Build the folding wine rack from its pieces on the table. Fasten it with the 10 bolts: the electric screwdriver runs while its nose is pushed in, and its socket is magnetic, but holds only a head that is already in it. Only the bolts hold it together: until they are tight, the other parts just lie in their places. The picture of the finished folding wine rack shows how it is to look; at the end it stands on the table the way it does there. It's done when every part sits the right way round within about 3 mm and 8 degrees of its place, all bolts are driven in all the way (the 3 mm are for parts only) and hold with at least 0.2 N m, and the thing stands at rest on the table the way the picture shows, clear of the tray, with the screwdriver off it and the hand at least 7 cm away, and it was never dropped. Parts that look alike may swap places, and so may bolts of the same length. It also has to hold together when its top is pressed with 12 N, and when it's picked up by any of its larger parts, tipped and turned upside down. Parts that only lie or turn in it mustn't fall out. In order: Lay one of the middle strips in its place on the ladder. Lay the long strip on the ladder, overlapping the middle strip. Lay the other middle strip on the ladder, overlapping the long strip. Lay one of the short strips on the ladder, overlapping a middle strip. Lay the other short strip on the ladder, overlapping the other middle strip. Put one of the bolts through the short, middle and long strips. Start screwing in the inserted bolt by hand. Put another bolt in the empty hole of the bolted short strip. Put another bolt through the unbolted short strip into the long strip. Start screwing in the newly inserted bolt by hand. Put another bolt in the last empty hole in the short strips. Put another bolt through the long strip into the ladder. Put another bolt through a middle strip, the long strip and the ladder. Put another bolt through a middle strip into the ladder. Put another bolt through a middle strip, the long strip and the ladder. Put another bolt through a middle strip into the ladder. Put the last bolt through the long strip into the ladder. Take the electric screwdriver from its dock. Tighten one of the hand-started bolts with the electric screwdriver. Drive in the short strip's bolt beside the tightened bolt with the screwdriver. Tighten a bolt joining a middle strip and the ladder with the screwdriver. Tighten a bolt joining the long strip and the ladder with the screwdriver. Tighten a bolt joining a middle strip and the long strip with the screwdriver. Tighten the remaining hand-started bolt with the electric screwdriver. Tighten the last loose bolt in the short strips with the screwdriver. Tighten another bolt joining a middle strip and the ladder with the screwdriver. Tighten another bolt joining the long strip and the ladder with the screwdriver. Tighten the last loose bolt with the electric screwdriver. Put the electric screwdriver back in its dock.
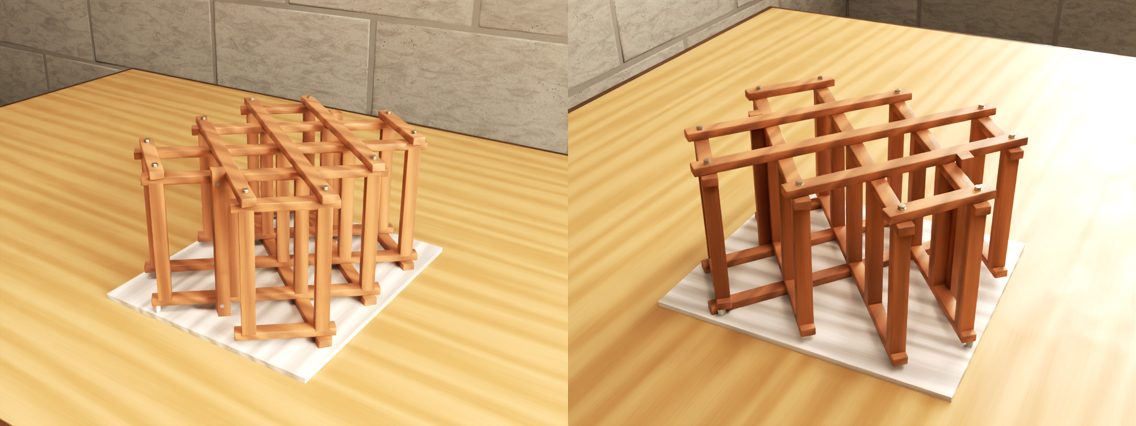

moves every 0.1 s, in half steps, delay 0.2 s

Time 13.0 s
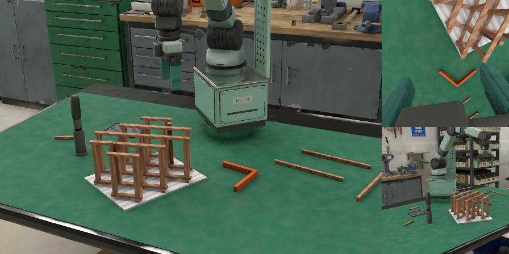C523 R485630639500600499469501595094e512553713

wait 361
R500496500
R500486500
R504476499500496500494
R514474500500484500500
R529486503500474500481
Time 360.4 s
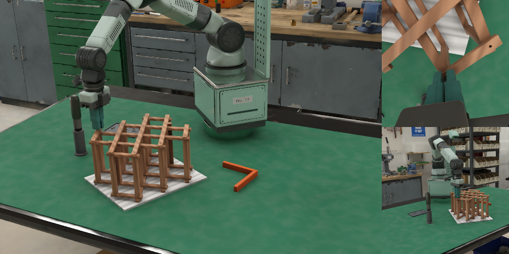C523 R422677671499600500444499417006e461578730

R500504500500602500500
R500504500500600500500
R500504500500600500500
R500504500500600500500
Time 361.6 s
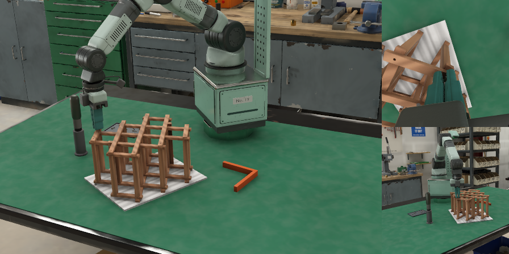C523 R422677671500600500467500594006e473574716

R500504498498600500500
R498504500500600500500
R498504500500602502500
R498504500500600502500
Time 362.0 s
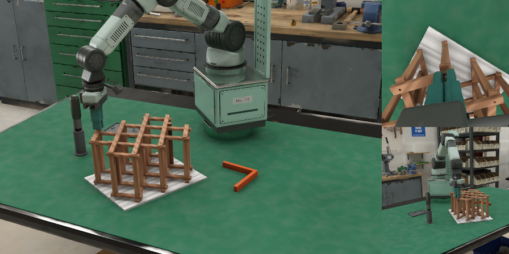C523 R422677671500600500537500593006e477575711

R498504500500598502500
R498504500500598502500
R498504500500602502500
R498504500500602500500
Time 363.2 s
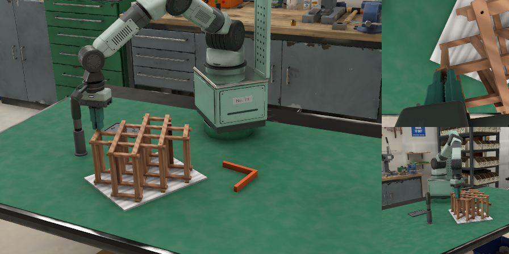C523 R422677671499600499596501471014e486578701

R500500500500452500500
R500498500500420500500
R500498500500404500500
R500498500500400500500
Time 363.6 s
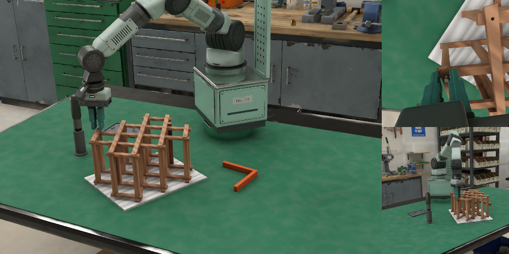C523 R422677671499600499600501501014e484577703

R500500500500402500500
R500500500500402500500
R500500500500404500500
R500500500500400500500
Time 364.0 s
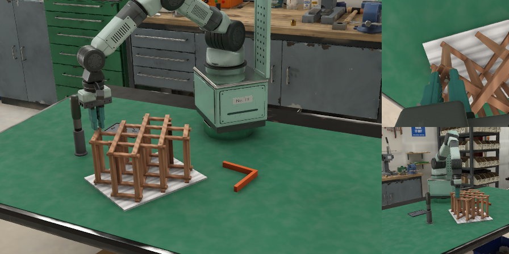C523 R422677671499600499575501566014e480575708

R500500500500400500500
R500500500500402500500
R500500500500404500500
R500500500500402500500
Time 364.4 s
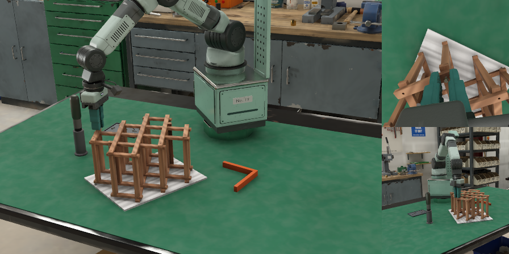C523 R422677671499600499522501598014e477574712

R500500500500400500500
R500500500500402500500
R500500500500400500500
R502500500502402500500
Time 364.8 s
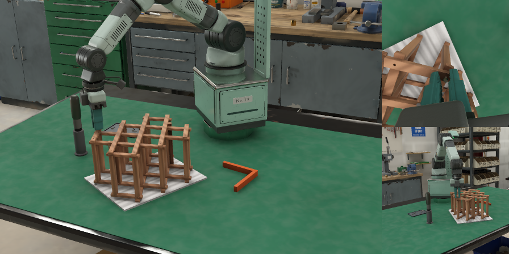C523 R422677671499600499445500583014e472574718

R500500500502402500500
R500502500500402500500
R500502500500400500500
R500500500500404500500
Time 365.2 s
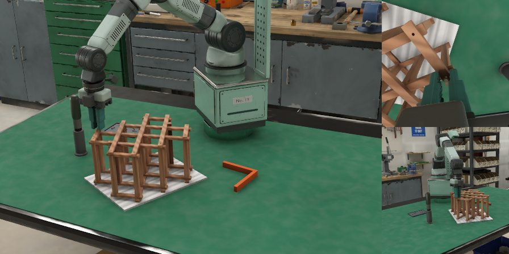C523 R422677671499600500404499527014e468575722

R500498500500402500500
R500500500500400500500
R500500500500400500500
R500500500500402500500
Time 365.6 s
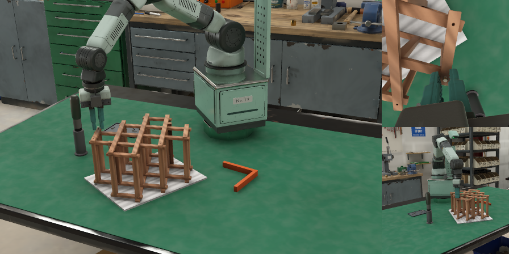C523 R422677671499600500409499458014e464576727

R500500500500408500486
R500500500500438500500
hold
hold
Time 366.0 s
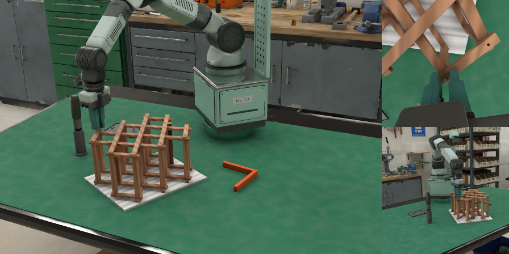C523 R422677671499600500450499413008e461578731

hold
R500502500500500500500
R500504500500504500500
R500504500500536500500
R500504500500574500500
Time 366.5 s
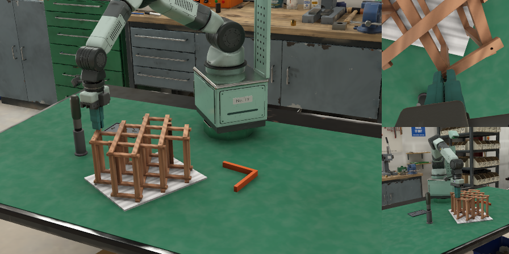C523 R422677671499600500452499412006e461578731

R500504500500594500500
R500504500500598500500
R500504500500602500500
R500504500500598500500
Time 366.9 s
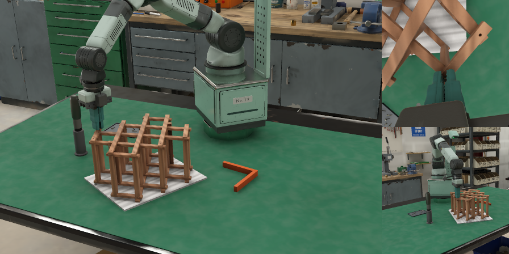C523 R422677671499600499415499447006e464576727

R500504500500600500500
R500504500500600500500
R500504500500602500500
R500504500500600500500
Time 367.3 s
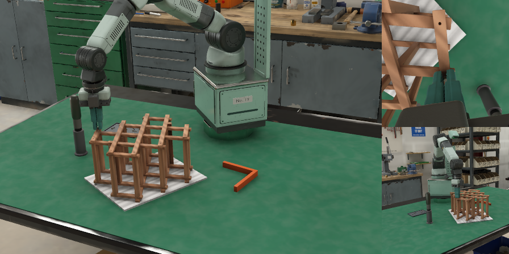C523 R422677671499600499401500515006e468575722

R500504500500600500500
R500504500500600500500
R500504500500602500500
R500504498500600500500
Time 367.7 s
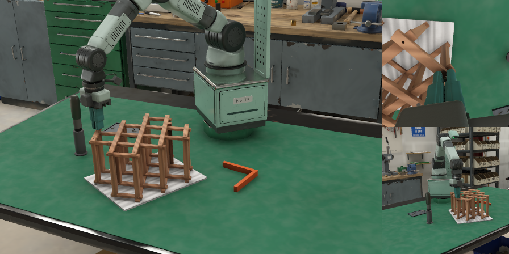C523 R422677671500600499435500576006e472574718

R500504498500602500500
R500504500500600500500
R500504500500600502500
R500504500500600502500
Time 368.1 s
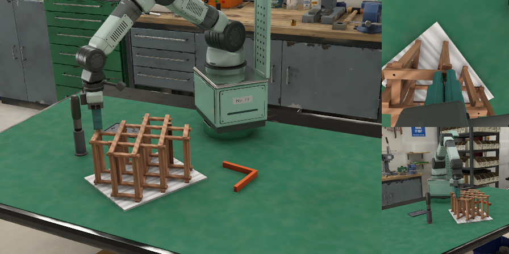C523 R422677671500600500501500600006e476574713

R500504500500600500500
R498504500500600500500
R498504500500600500500
R498504500500598502500
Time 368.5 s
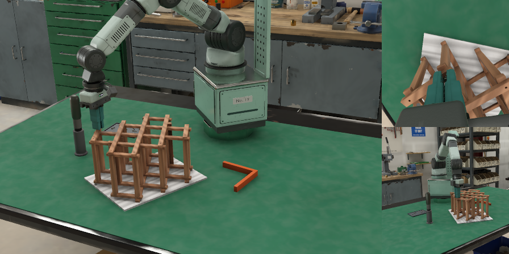C523 R422677671500600499566500575006e480575708

R498504500500600502500
R498504500500600502500
R498504500500602502500
R498502500500576502500
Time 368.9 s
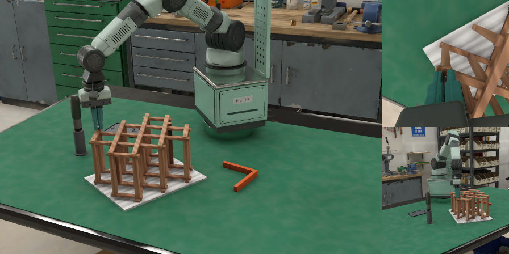C523 R422677671500600499597500523006e483576705

R498500500500538500500
hold
hold
hold
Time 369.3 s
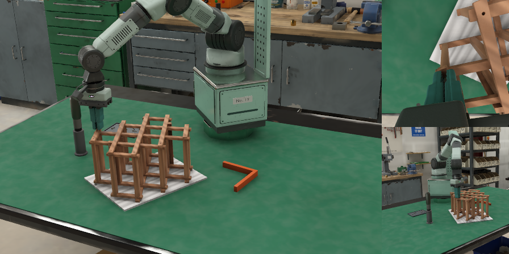C523 R422677671500600499596500472006e486578701

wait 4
R498498500
hold
hold
hold
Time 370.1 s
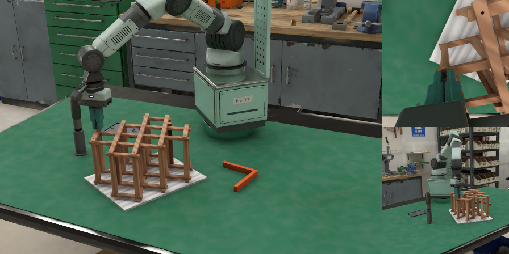C523 R422677671500600499596500472006e486578701

hold
hold
hold
hold
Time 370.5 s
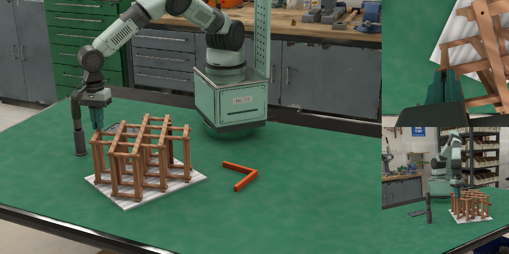C523 R422677671500600499596500472006e486578701

hold
hold
hold
hold
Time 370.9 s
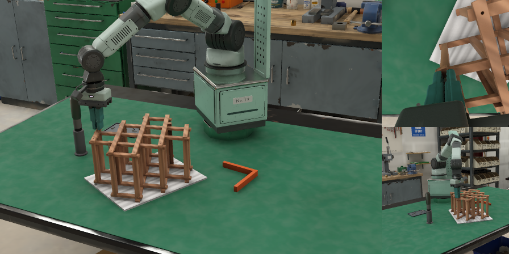C523 R422677671500600499596500472006e486578701

hold
hold
hold
hold
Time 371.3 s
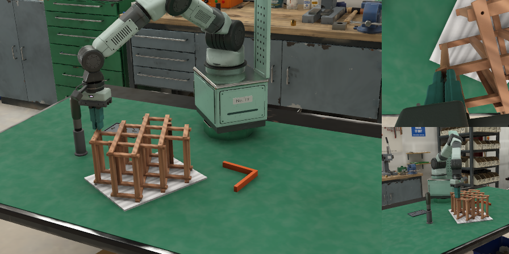C523 R422677671500600499596500472006e486578701

hold
R498500500500500502514
R498500500500500502508
hold
